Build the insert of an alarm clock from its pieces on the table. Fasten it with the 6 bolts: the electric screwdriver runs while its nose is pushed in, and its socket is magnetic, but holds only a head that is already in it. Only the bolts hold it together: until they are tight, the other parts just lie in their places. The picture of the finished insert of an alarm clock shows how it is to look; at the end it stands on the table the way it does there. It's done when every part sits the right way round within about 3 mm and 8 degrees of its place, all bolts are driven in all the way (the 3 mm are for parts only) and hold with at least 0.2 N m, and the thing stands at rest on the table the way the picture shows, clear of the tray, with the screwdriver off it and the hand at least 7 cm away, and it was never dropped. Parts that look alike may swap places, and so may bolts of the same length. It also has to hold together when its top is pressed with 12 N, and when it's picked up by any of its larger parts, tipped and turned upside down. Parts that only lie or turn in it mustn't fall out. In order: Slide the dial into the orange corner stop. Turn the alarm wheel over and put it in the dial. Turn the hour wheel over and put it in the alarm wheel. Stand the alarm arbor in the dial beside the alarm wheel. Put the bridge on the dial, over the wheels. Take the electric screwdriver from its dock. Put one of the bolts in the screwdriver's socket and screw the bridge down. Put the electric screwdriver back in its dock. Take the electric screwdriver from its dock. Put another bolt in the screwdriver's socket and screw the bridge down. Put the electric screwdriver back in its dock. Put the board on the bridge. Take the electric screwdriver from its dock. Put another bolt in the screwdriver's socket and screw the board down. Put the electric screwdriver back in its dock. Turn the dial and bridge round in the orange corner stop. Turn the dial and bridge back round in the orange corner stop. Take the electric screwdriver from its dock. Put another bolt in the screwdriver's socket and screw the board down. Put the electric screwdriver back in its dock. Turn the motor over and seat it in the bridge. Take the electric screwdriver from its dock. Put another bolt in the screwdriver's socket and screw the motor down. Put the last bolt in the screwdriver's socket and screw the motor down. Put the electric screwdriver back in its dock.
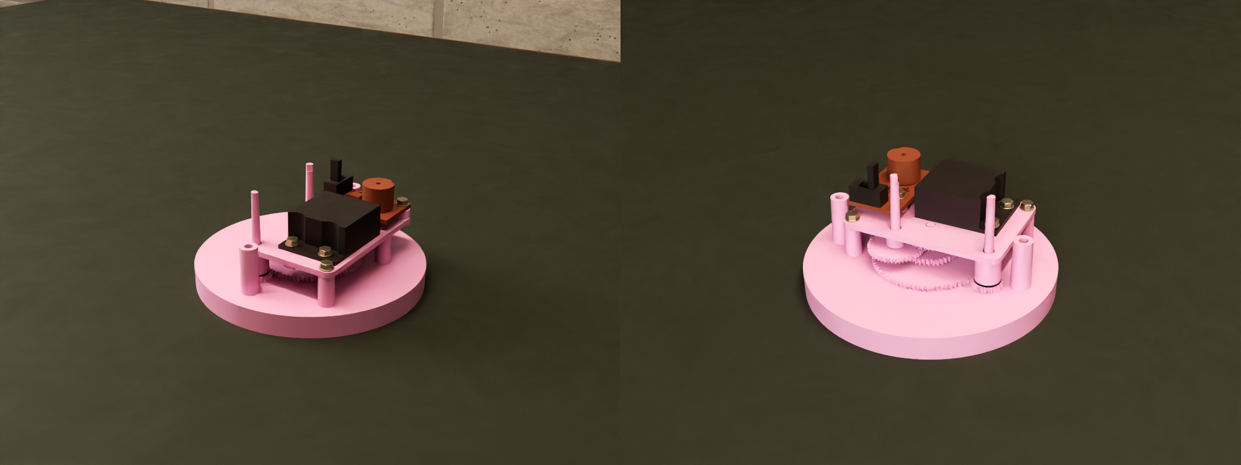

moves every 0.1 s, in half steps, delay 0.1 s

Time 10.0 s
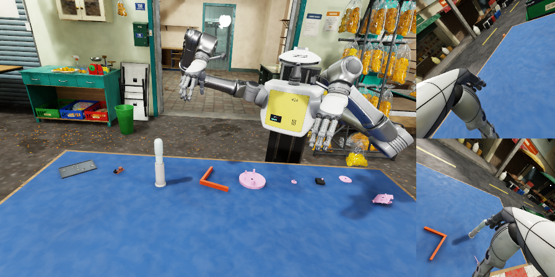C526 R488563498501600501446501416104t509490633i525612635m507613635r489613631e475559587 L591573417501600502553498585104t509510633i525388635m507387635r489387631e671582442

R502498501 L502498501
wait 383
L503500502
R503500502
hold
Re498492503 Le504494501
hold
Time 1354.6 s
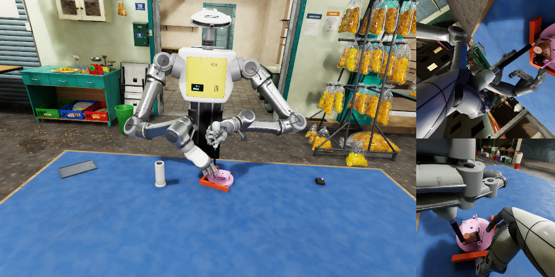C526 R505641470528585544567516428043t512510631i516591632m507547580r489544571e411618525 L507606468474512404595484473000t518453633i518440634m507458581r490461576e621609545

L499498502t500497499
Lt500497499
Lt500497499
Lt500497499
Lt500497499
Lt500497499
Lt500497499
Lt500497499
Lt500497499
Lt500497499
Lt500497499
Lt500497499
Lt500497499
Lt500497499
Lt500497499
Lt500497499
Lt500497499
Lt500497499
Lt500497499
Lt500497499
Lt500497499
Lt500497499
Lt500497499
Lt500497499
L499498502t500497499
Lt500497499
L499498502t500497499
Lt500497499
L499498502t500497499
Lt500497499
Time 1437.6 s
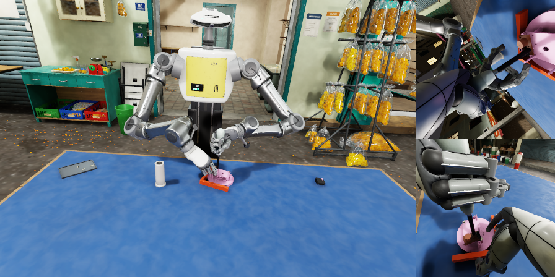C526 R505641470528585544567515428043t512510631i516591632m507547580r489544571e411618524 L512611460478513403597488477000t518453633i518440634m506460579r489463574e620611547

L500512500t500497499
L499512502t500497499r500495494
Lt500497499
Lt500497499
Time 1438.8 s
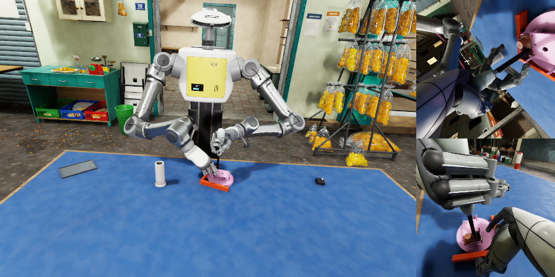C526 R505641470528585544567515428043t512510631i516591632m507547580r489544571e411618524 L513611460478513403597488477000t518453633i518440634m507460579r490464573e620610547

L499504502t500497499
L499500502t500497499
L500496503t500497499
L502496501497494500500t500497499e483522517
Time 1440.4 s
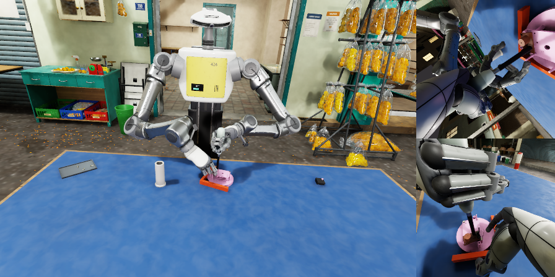C526 R505641470528585544567515428043t512510631i516591632m507547580r489544571e411618525 L513610459484512402598488483000t518453633i518440634m507460579r490464573e617615551

Lt500497499
Lt500497499
Lt500497499
Lt500497499
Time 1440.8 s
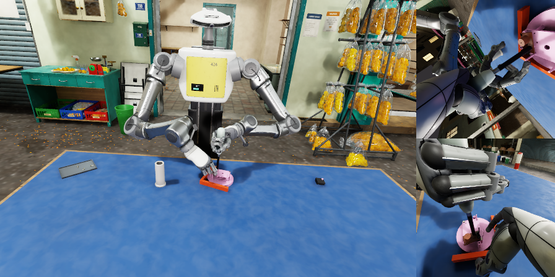C526 R505641470528585544567515428043t512510631i516591632m507547580r489544571e411618525 L513610459484512402598488483000t518453633i518440634m507460579r490464573e617615551

Lt500497499
Lt500497499
Lt500497499
Lt500497499
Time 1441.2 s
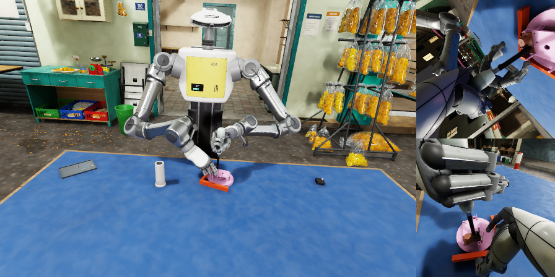C526 R505641470528585544567515428043t512510631i516591632m507547580r489544571e411618525 L513610459484512402598488483000t518453633i518440634m507460579r490464573e617615551

Lt500497499
Lt500497499
L499500502497500500500t500497499
Lt500497499
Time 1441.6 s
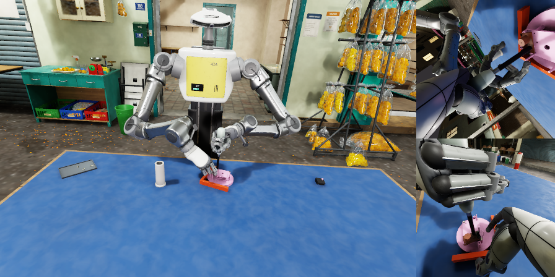C526 R505641470528585544567515428043t512510631i516591632m507547580r489544571e411618525 L513610459484512402598488483000t518453633i518440634m507460579r490464573e617615551

Lt500497499
Lt500497499
Lt500497499
Lt500497499
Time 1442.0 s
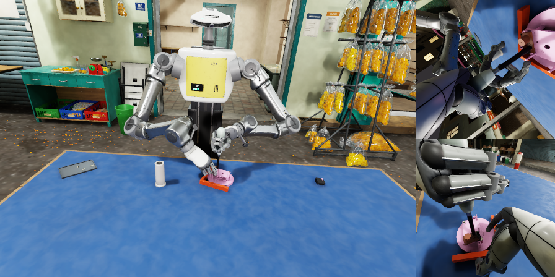C526 R505641470528585544567515428043t512510631i516591632m507547580r489544571e411618525 L513610459484512402598489483000t518453633i518440634m507460579r490464573e617615551

Lt500497499
Lt500497499
Lt500497499
Lt500497499
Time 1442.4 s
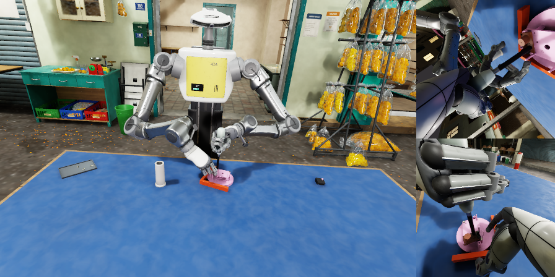C526 R505641470528585544567515428043t512510631i516591632m507547580r489544571e411618525 L513610459484512402598489483000t518453633i518440634m507460579r490464573e617615551

Lt500497499
Lt500497499
Lt500497499
Lt500497499
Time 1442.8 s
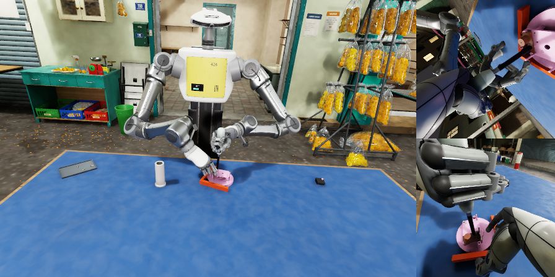C526 R505641470528585544567515428043t512510631i516591632m507547580r489544571e411618525 L513610459484512402598489483000t518453633i518440634m507460579r490464573e617615551

Lt500497499
Lt500497499
Lt500497499
Lt500497499
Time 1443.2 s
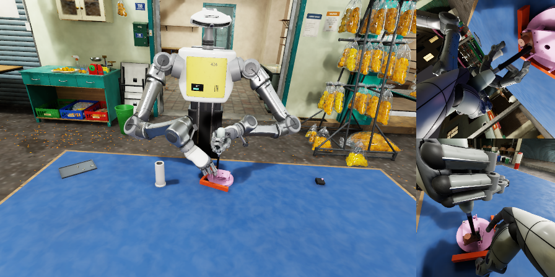C526 R505641470528585544567515428043t512510631i516591632m507547580r489544571e411618525 L513610459484512402598489483000t518453633i518440634m507460579r490464573e617615551

Lt500497499
Lt500497499
Lt500497499
Lt500497499
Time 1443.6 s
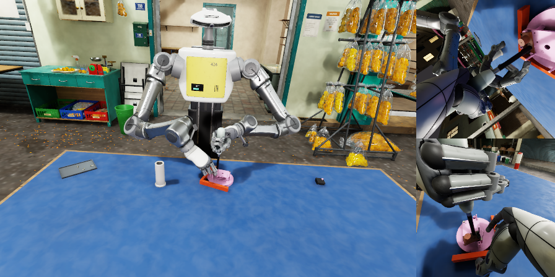C526 R505641470528585544567515428043t512510631i516591632m507547580r489544571e411618525 L513610459484512402598489483000t518453633i518440634m507460579r490464573e617615551

Lt500497499
Lt500497499
Lt500497499
Lt500497499
Lt500497499
Lt500497499
Lt500497499
Lt500497499
Lt500497499
Lt500497499
Lt500497499
Lt500497499
Lt500497499
Lt500497499
Lt500497499
Lt500497499
Lt500497499
Lt500497499
Lt500497499
Lt500497499
Lt500497499
Lt500497499
Lt500497499
Lt500497499
Lt500497499
Lt500497499
Lt500497499
Lt500497499
Lt500497499
Lt500497499
Lt500497499
Lt500497499
Lt500497499
Lt500497499
Lt500497499
Lt500497499
Lt500497499
Lt500497499
Lt500497499
Lt500497499
Lt500497499
Lt500497499
Lt500497499
Lt500497499
Lt500497499
Lt500497499
Lt500497499
Lt500497499
Lt500497499
Lt500497499
Lt500497499
Lt500497499
Lt500497499
Lt500497499
Lt500497499
Lt500497499
Lt500497499
Lt500497499
Lt500497499
Lt500497499
Lt500497499
Lt500497499
Lt500497499
Lt500497499
Lt500497499
Lt500497499
Lt500497499
Lt500497499
Lt500497499
Lt500497499
Lt500497499
Lt500497499
Lt500497499
Lt500497499
Lt500497499
Lt500497499
Lt500497499
Lt500497499
Lt500497499
Lt500497499
Lt500497499
Lt500497499
Lt500497499
Lt500497499
Lt500497499
Lt500497499
Lt500497499
Lt500497499
Lt500497499
Lt500497499
Lt500497499
Lt500497499
Lt500497499
Lt500497499
Lt500497499
Lt500497499
Lt500497499
Lt500497499
Lt500497499
Lt500497499
Lt500497499
Lt500497499
Lt500497499
Lt500497499
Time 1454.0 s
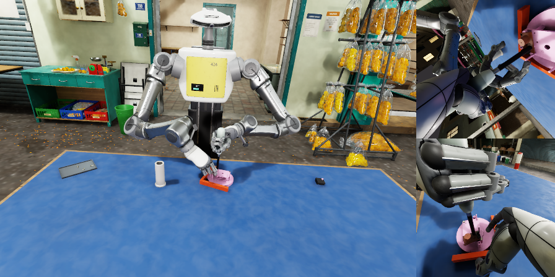C526 R505641470528585544567515428043t512510631i516591632m507547580r489544571e411618525 L513610459484512402598489483000t518453633i518440634m507460579r490464573e617615551

Lt500497499
Lt500497499
Lt500497499
Lt500497499
Lt500497499
Lt500497499
Lt500497499
Lt500497499
Lt500497499
Lt500497499
Lt500497499
Lt500497499
Lt500497499
Lt500497499
Lt500497499
Lt500497499
Lt500497499
Lt500497499
Lt500497499
Lt500497499
Lt500497499
Lt500497499
Lt500497499
Lt500497499
Lt500497499
Lt500497499
Lt500497499
Lt500497499
Lt500497499
Lt500497499
Lt500497499
Lt500497499
Lt500497499
Lt500497499
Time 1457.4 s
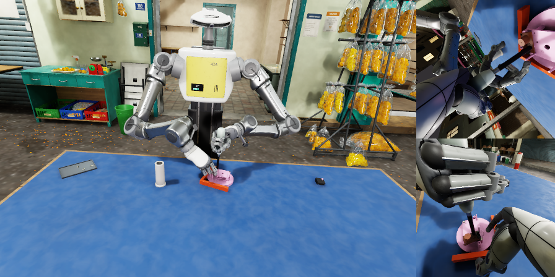C526 R505641470528585544567515428043t512510631i516591632m507547580r489544571e411618525 L513610459484512402598489483000t518453633i518440634m507460579r490464573e617615551

Lt500497499
Lt500497499
Lt500497499
Lt500497499
Lt500497499
Lt500497499
Lt500497499
Lt500497499
Lt500497499
Lt500497499
Lt500497499
Lt500497499
Lt500497499
Lt500497499
Lt500497499
Lt500497499
Lt500497499
Lt500497499
Lt500497499
Lt500497499
Lt500497499
Lt500497499
Lt500497499
Lt500497499
Lt500497499
Lt500497499
Lt500497499
Lt500497499
Lt500497499
Lt500497499
Lt500497499
Lt500497499
Lt500497499
Lt500497499
Lt500497499
Lt500497499
Lt500497499
Lt500497499
Lt500497499
Lt500497499
Lt500497499
Lt500497499
Lt500497499
Lt500497499
Lt500497499
Lt500497499
Lt500497499
Lt500497499
Lt500497499
Lt500497499
Lt500497499
Lt500497499
Lt500497499
Lt500497499
Lt500497499
Lt500497499
Lt500497499
Lt500497499
Lt500497499
Lt500497499
Lt500497499
Lt500497499
Lt500497499
Lt500497499
Lt500497499
Lt500497499
Lt500497499
Lt500497499
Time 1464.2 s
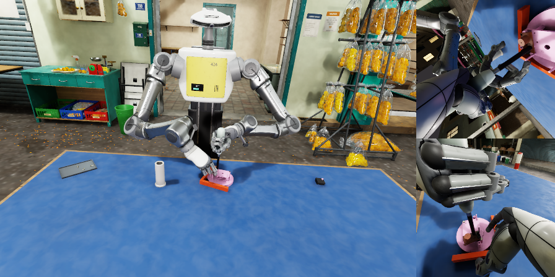C526 R505641470528585544567515428043t512510631i516591632m507547580r489544571e411618525 L513610459484512402598489483000t518453633i518440634m507460579r490464573e617615551

Lt500497499
Lt500497499
Lt500497499
Lt500497499
Lt500497499
Lt500497499
Lt500497499
Lt500497499
Lt500497499
Lt500497499
Lt500497499
Lt500497499
Lt500497499
Lt500497499
R499502502 Lt500497499
R499506502 Lt500497499
R497514500 Lt500497499
R497520500 Lt500497499
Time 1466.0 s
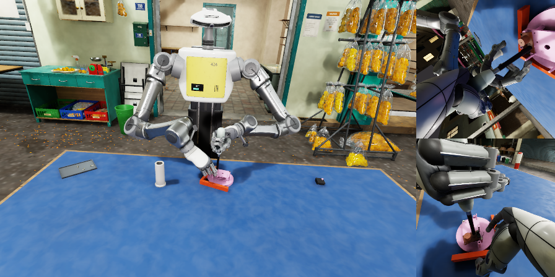C526 R505642470528585544567515428043t512510631i516591632m507547580r489544571e411618525 L513610459484512402598489483000t518453633i518440634m507460579r490464573e617615551

R500522500500500497500 Lt500497499
R502520501 Lt500497499
R500518503 Lt500497499
R499516504 Lt500497499
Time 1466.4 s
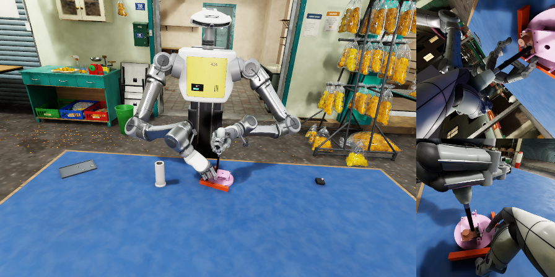C526 R505647470529585544568515428043t512510631i516591632m507547580r489544571e411619526 L513610459484512402598489483000t518453633i518440634m507460579r490464573e617615551

R498512503 Lt500497499
R498512503i500501500 Lt500497499
R499514504 Lt500497499
Ri499502501 Lt500497499
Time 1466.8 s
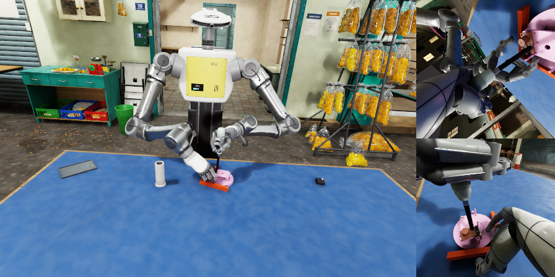C526 R505648470530585543567513427042t512510631i518590632m507547580r489544571e411620527 L513610459484511402598488483000t518453633i518440634m507460579r490464573e617615551

R498512506i498503501 Lt500497499
Lt500497499
Ri497504501 Lt500497499
Lt500497499
Lt500497499
Ri497505501 Lt500497499
Ri496505501 Lt500497499
L499498502t500497499
L499494502t500497499
Ri496506501 L500492500t500497499
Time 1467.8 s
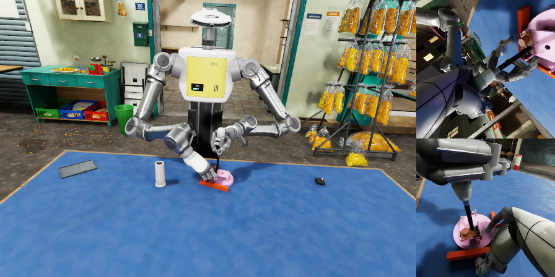C526 R505648470530585542568512427042t512510631i517590633m507547580r489544571e411620528 L513609460484511402598488483000t518453633i518440634m507460579r490464573e617615551

L498492499t500497499
Ri496507500 L499490502t500497499
L499492502t500497499
Ri496508500 L499492502t500497499
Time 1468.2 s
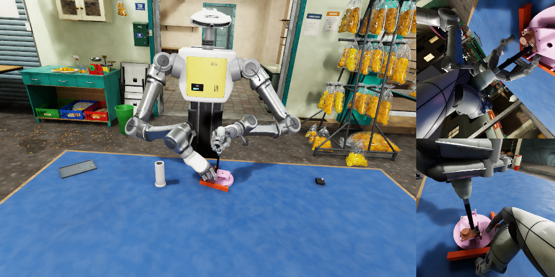C526 R505648470531585542568512427042t512510631i516590633m507547580r489544571e411620528 L513608460484510402598488483000t518453633i518440634m507460579r490464573e617615551

Lt500497499
L499496502t500497499
Ri496508500 Lt500497499
Ri497509499 Lt500497499
L500498500t500497499
Lt500497499
R498510503i496509500 Lt500497499
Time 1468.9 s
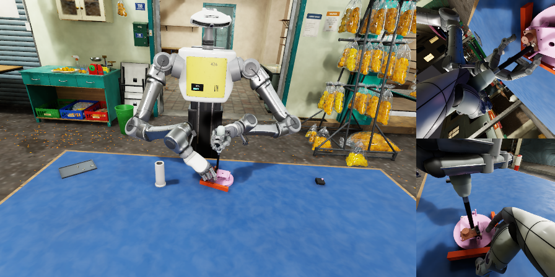C526 R505648470530585542568512427042t512510631i516591632m507547580r489544571e411620528 L513607460484510402598488483000t518453633i518440634m507460579r490464573e617615550

R497498505 Lt500497499
R497486505i496509500 Lt500497499
R498480503 Lt500497499
R499478502i501498500 Lt500497499
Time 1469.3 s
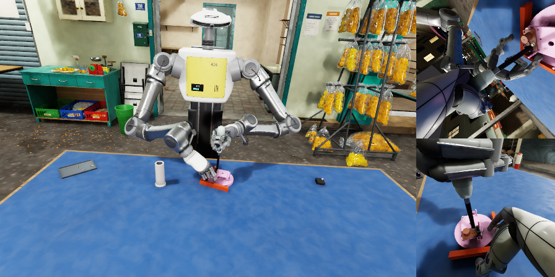C526 R505646470529585544567514428047t512510631i513599632m507547580r489544571e411620527 L513608459484511402598488483000t518453633i518440634m507460579r490464573e617615550

R498486503i503493500 Lt500497499
R498494503 Lt500497499
Ri502495500 Lt500497499
Lt500497499
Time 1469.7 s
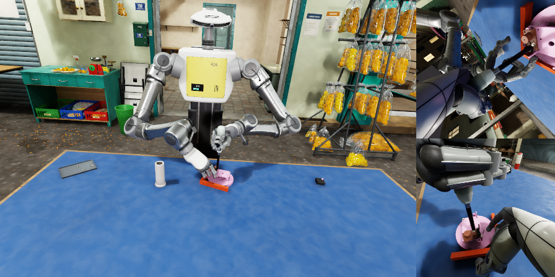C526 R504644470529585544567515428043t512510631i516593632m507547580r489544571e411619526 L513607459484510402598488483000t518453633i518440634m507460579r490464573e617615550

Lt500497499
Lt500497499
Lt500497499
Lt500497499
Lt500497499
Lt500497499
Lt500497499
Lt500497499
Lt500497499
Lt500497499
Lt500497499
Lt500497499
Lt500497499
Lt500497499
Lt500497499
Lt500497499
Lt500497499
Lt500497499
Lt500497499
Lt500497499
Lt500497499
Lt500497499
Lt500497499
Lt500497499
Lt500497499
Lt500497499
Lt500497499
Lt500497499
Lt500497499
Lt500497499
Lt500497499
Lt500497499
Lt500497499
Lt500497499
Lt500497499
Lt500497499
Lt500497499
Lt500497499
Lt500497499
Lt500497499
Lt500497499
Lt500497499
Lt500497499
Lt500497499
Lt500497499
Lt500497499
Lt500497499
Lt500497499
Lt500497499
Lt500497499
Lt500497499
Lt500497499
Lt500497499
Lt500497499
Lt500497499
Lt500497499
Lt500497499
Lt500497499
Lt500497499
Lt500497499
Lt500497499
Lt500497499
Lt500497499
Lt500497499
Lt500497499
Lt500497499
Lt500497499
Lt500497499
Lt500497499
Lt500497499
Lt500497499
Lt500497499
Lt500497499
Lt500497499
Lt500497499
Lt500497499
Lt500497499
Lt500497499
Lt500497499
Lt500497499
Lt500497499
Lt500497499
Lt500497499
Lt500497499
Lt500497499
Lt500497499
Lt500497499
Lt500497499
Lt500497499
Lt500497499
Lt500497499
Lt500497499
Lt500497499
Lt500497499
Lt500497499
Lt500497499
Lt500497499
Lt500497499
Lt500497499
Lt500497499
Lt500497499
Lt500497499
Lt500497499
Lt500497499
Lt500497499
Lt500497499
Lt500497499
Lt500497499
Lt500497499
Lt500497499
Lt500497499
Lt500497499
Lt500497499
Lt500497499
Lt500497499
Lt500497499
Lt500497499
Lt500497499
Lt500497499
Lt500497499
Lt500497499
Lt500497499
Lt500497499
Lt500497499
Lt500497499
Lt500497499
Lt500497499
Lt500497499
Lt500497499
Lt500497499
Lt500497499
Lt500497499
Lt500497499
Lt500497499
Lt500497499
Lt500497499
Lt500497499
R499496502t499497503i500503503 Lt500497499
R500492503t499495503i500506503 Lt500497499
R500486503t499494502i500506502 L499494502t500497499
R502480501 L499488502t500497499
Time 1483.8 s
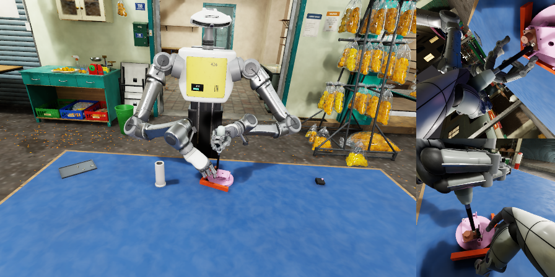C526 R505644470529585544567515428048t512507633i516595635m507547580r489544571e411619526 L513607459484510402598488483000t518453633i518440634m507460579r490464573e617615550

R496472499 L498476503t500497499
R482466497499502502500 L494464501t500497499
R463462494495504504500 L482452497t500497499
R440456492489506505500e462488505 L464442492503498500500t500497499
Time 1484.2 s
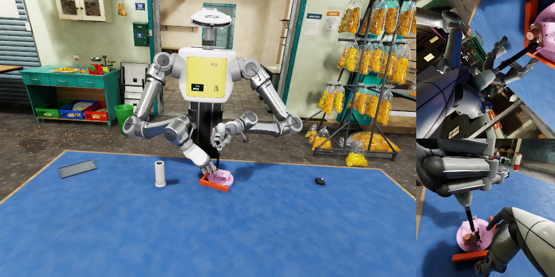C526 R503638470529585543567515427053t511504634i516598635m507547580r489544571e409617524 L513603459484510402598489483000t518453633i518440634m507460579r490464573e618613547

R420454488488510506500 L444440485504496498500t500497499
R410458486487512508500 L426444480504494498500t500497499
R404466484485512507500 L413454478503494500500t500497499
R401474484485510507500 L404468477503494500500t500497499
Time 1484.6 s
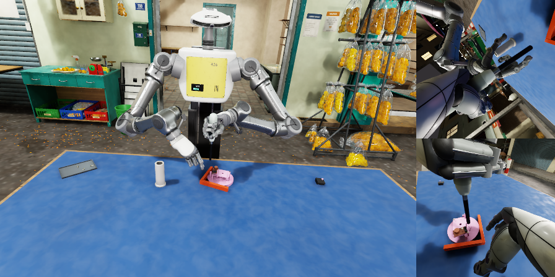C526 R488629466527590533561511421053t511503634i516598635m507547580r489544571e399614527 L502591455487512402598488485000t518453633i518440634m507460579r490464573e609611531

R401478484484512509500 L401476477503492500500t500497499
R403482486483512510500 L402476476503492500500t500497499
R404484487484512509500 L402480476504494498500t500497499
R401486484484512509500 L399488473504494498500t500497499
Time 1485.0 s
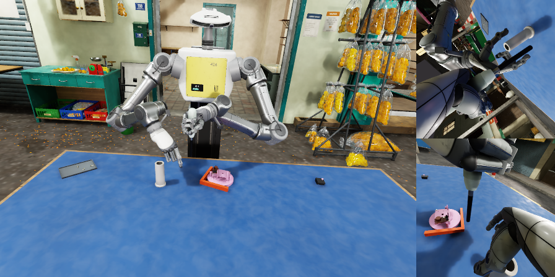C526 R466625462524595520553504415053t511503634i516598635m507547580r489544571e385610534 L481586449492513401599488491000t518453633i518440634m507460579r490464573e585613516

R399488483483514510500 L400498476503494500500t500497499
R401488484483514510500e460488543 L408508482503494500500t500497499e407490476
R401488484484512509500 L425514489503496500500t500497499e435480474
R402486483484512509500 L450518492502498501500t500497499
